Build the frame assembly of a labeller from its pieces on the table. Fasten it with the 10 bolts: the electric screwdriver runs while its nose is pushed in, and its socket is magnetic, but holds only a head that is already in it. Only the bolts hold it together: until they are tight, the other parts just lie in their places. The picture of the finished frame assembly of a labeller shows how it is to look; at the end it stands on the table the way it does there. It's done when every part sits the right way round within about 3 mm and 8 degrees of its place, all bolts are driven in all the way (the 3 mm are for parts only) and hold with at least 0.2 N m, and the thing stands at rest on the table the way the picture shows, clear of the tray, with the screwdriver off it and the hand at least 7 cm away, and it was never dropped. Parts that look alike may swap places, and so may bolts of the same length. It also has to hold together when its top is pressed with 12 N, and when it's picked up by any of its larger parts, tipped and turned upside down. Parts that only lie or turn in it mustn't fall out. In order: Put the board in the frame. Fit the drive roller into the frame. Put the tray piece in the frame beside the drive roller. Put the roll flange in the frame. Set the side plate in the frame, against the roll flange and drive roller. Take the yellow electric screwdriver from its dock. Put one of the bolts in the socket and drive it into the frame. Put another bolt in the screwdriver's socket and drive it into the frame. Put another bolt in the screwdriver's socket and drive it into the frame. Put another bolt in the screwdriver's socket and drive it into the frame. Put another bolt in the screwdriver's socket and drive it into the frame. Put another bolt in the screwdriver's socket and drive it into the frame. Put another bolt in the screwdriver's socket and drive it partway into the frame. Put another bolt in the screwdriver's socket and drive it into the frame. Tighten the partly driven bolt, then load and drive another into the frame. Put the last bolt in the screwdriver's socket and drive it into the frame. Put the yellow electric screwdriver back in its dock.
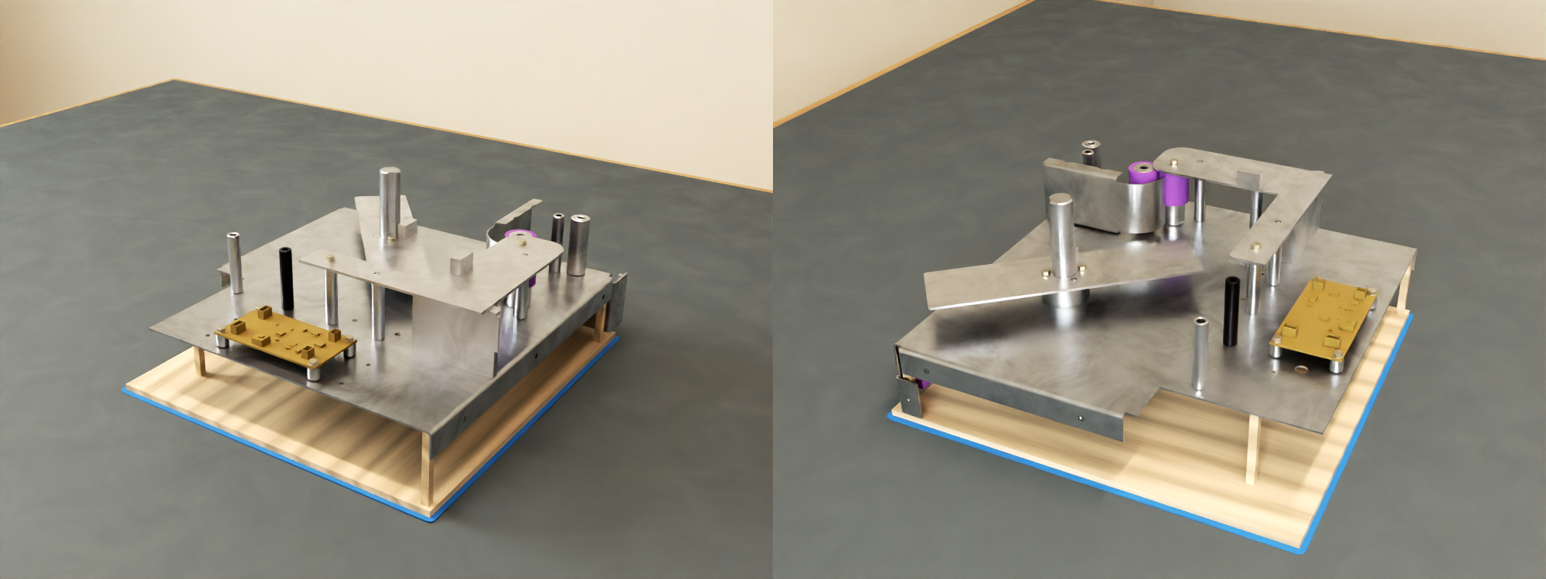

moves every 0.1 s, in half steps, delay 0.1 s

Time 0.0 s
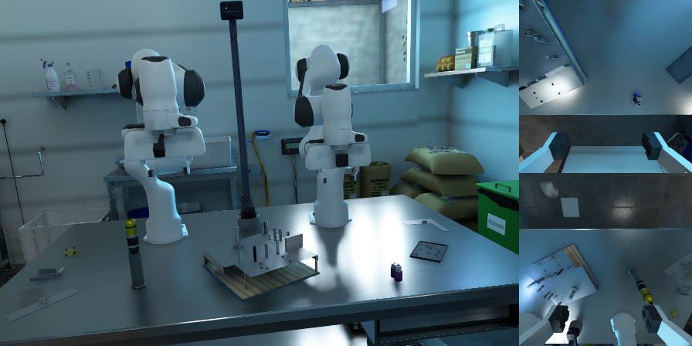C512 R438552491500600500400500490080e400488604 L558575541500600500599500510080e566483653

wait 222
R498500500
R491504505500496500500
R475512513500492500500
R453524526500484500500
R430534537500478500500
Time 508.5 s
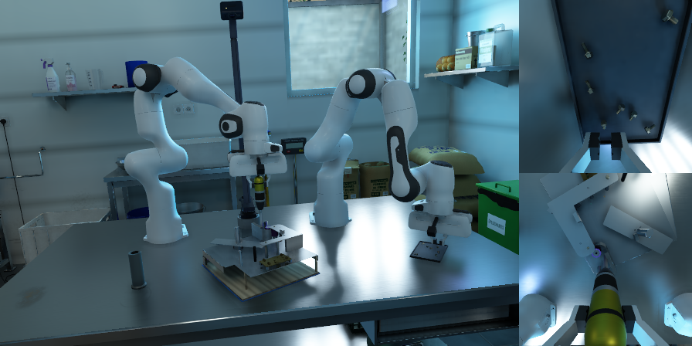C512 R495584575500600497400499490035e403483633 L651645569500600499421500561012e606501613

L502506502
hold
hold
hold
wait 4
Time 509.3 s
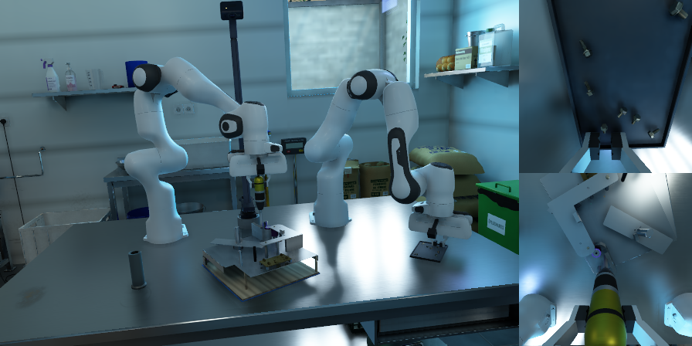C512 R495584575500600497400499490035e403483633 L651646569500600499421500561012e607502612

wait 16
L500502500
L502504500
hold
L500500500
hold
L498500500500502500497
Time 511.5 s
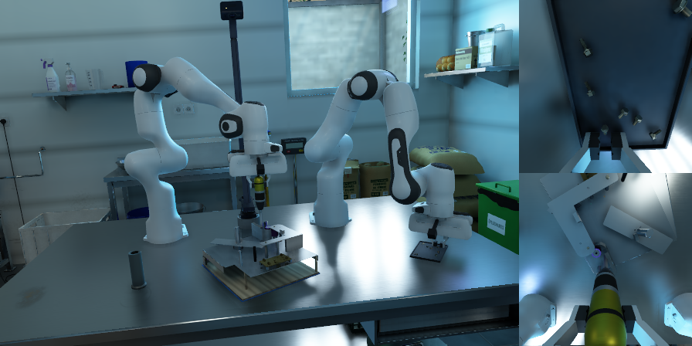C512 R495584575500600497400499490035e403483633 L651646569500600499421500561012e607502612

L500500500500502500509
hold
L500500500500498500497
L500500500500498500497
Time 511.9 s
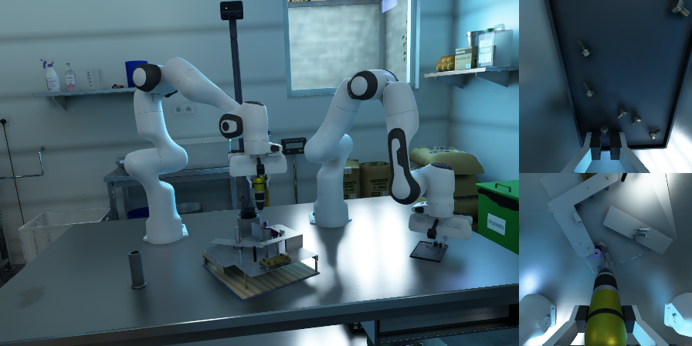C512 R495584575500600497400499490035e403483633 L651646569500600499421500562011e607502612

L500500500500500500497
L500500500500502500497
L500500500500500500497
hold
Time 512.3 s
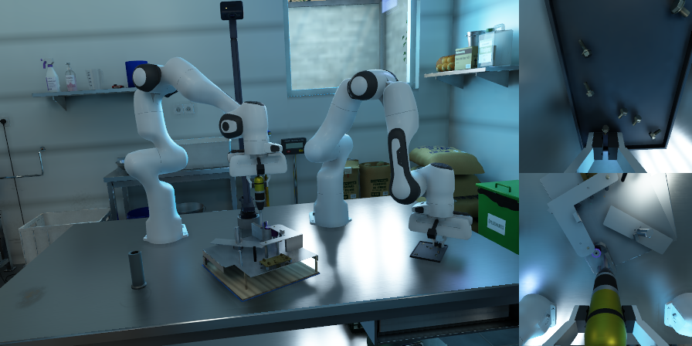C512 R495584575500600497400499490035e403483633 L651646569500600499421500562005e607502612

hold
hold
hold
L500500500500500500509
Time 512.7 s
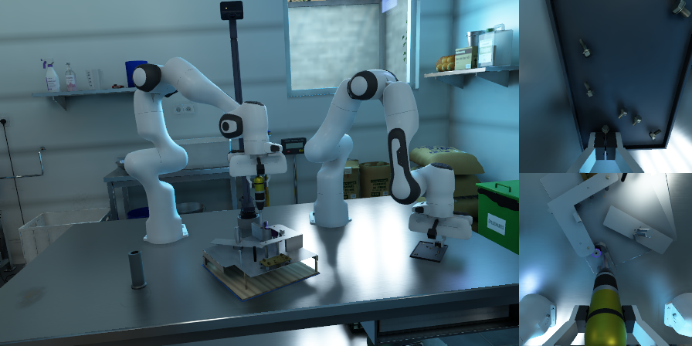C512 R495584575500600497400499490035e403483633 L651646569500600499421500561002e607502612

hold
hold
hold
L500500500500500500509
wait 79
R500498500
R500496498
R500494498
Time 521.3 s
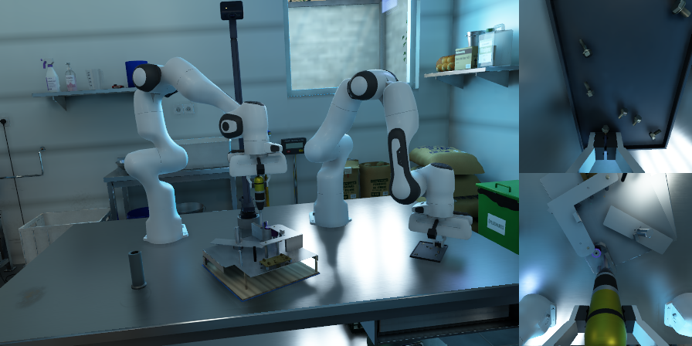C512 R495584575500600497400499490035e403483633 L651646569500600499421500561003e607502612

hold
hold
R502500500
R502502500
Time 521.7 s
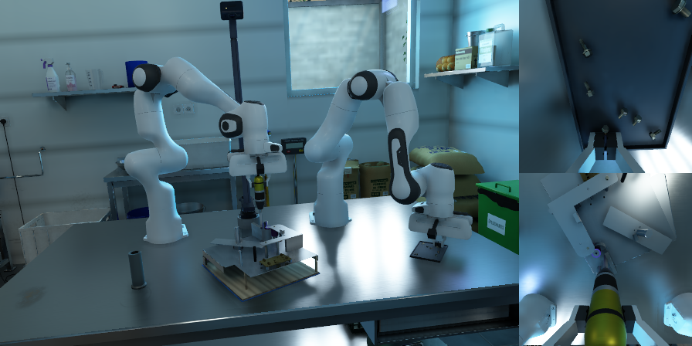C512 R495584575500600497400499490035e403483633 L651646569500600499421500561003e607502612

R502504500
R500502500
hold
hold
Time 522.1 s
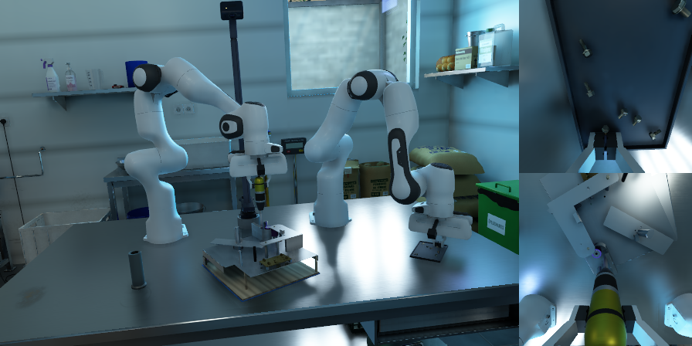C512 R495585575500600497400499490035e403483633 L651646569500600499421500561003e607502612

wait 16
R500504500
R500508500
R500512500
R500512500
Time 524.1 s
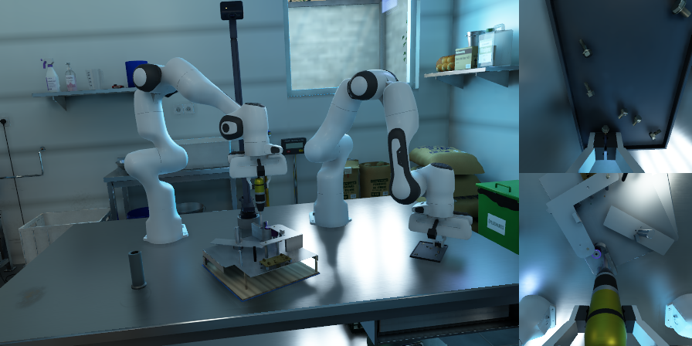C512 R495586575500600497400499490035e403483632 L651646569500600499421500561003e607502612

R500512500
hold
hold
R498510502
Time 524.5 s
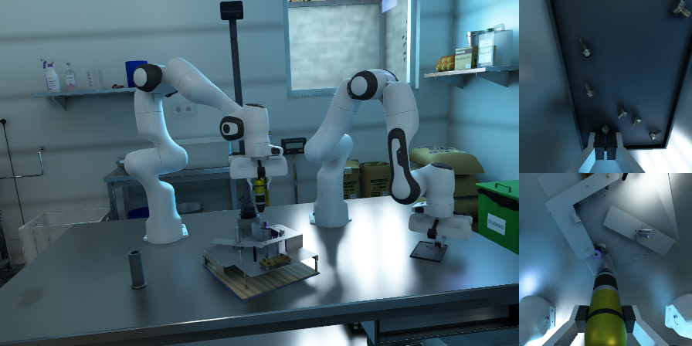C512 R495586575499600497400499490035e404483632 L651646569500600499421500561003e607502612

hold
hold
R500510500
hold
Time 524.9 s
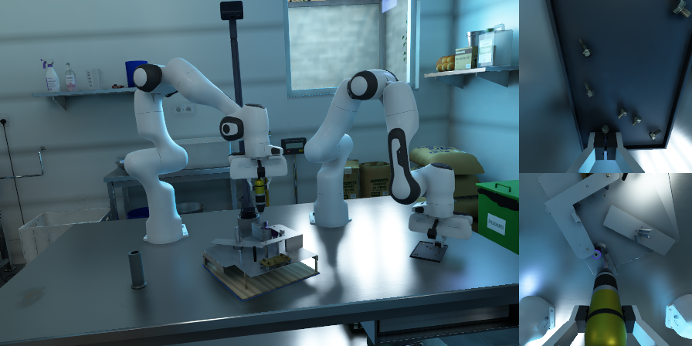C512 R495586575499600497400499490035e404483632 L651646569500600499421500561003e607502612

hold
hold
R498510500
hold
